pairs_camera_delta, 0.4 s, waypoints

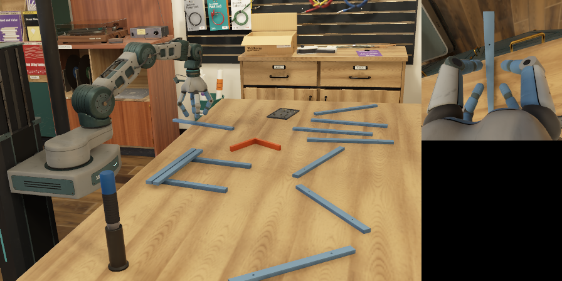R -65 -122 2182, 5 95 32, 98 -11 16, 59, tips 0 -39 158, 39 0 157, 0 39 157, -39 0 157. Base. Camera 1400, -5 -94 -32

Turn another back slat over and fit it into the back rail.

position x=-2 y=+37 z=+10 rotation rx=+0.3 ry=-0.4 rz=-0.5 grip=+1 thumb thumb_x=+0 thumb_y=+0 thumb_z=+0 index index_x=+0 index_y=+0 index_z=+0 middle middle_x=+0 middle_y=+1 middle_z=+0 ring ring_x=-1 ring_y=+0 ring_z=+0
